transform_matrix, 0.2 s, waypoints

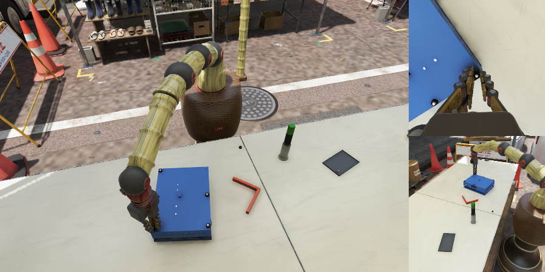R 772 -401 110, 1 0 -100, 73 -69 1, 14. Base. Camera 1221 -277 961, -70 13 -70, 22 98 -4
matrix: 0.686 0.728 0.005 0.772 0.728 -0.686 -0.003 -0.401 0.002 0.006 -1.000 0.110; gripper: 0.014
base: 0.000 0.000 0.000

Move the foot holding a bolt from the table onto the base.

matrix: 0.685 0.729 0.003 0.770 0.729 -0.685 -0.003 -0.403 0.000 0.004 -1.000 0.109; gripper: 0.012
